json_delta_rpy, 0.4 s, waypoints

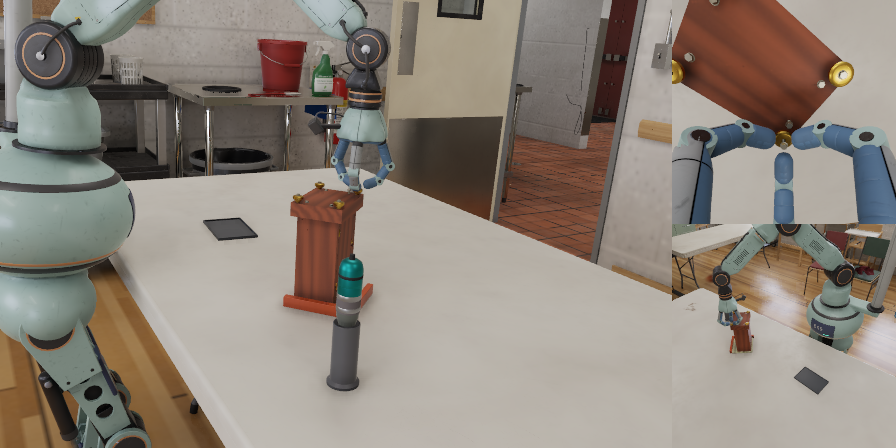R 447 -338 206, 0 1 -100, 69 73 1, 18, tips 0 -17 133, 14 8 133, -15 9 133. Base. Camera -193 -1315 494, 50 82 -29, 86 -51 6

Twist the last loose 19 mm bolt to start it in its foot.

{"arm": {"position": {"x": 0.3, "y": 0.3, "z": -1.1}, "grip": 0.06, "thumb": {"thumb_x": 0.0, "thumb_y": 6.0, "thumb_z": 0.0}, "index": {"index_x": -5.0, "index_y": -3.0, "index_z": 0.0}, "middle": {"middle_x": 5.0, "middle_y": -3.0, "middle_z": 0.0}}}
